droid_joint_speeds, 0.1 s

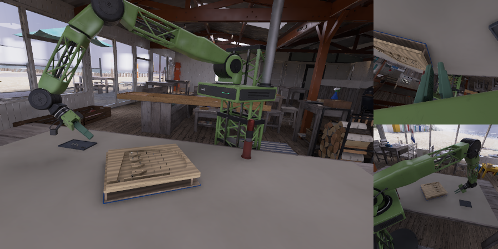R joints 5 70 82 19 74 -28, 824 5 83, -63 37 -68, -1 -88 -47, 12. Torso joints 816. Base. Camera 882 874 379, -51 -82 -26, -85 52 5

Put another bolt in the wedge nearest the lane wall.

[0.13, 0.10, -0.21, 0.04, 0.25, 0.60, 0.88, 0.001, 0.000, 0.000, 0.00]
